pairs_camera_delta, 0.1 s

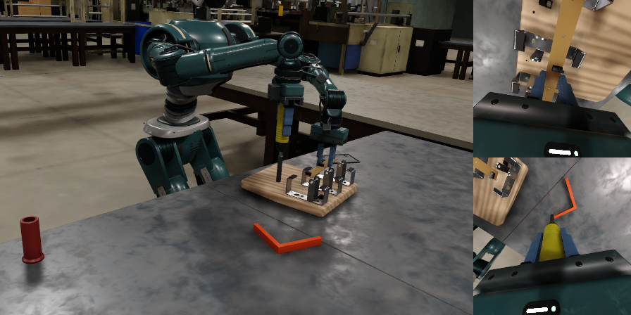R 119 -72 1152, -5 95 32, 24 32 -92, 33. L 289 15 1485, -7 94 33, -85 -23 48, 26. Base. Camera 1353, 5 -94 -33

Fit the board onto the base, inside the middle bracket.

R: position x=+0 y=-1 z=+0 rotation rx=+0.1 ry=+0.0 rz=-0.1 grip=-33 | L: position x=-2 y=+24 z=-1 rotation rx=-0.6 ry=+3.4 rz=+0.9 grip=-26 | base forward=+0 left=+0 turn_left=+0.0
